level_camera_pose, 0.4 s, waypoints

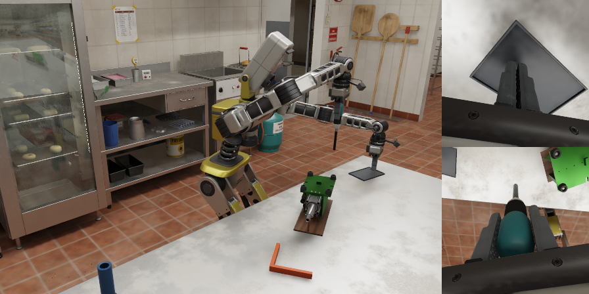R 485 449 1550, 0 100 0, -51 0 -86, 34. L 743 769 1732, -2 100 -4, -52 -4 -85, 2. Base. Camera 798, 0 35 94, 100 1 0
R621612637500600500449500414034 L686692683498600496448496415002 B500500500

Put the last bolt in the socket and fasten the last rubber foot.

R621612637500600500449500414025 L671679674486593466489464407003
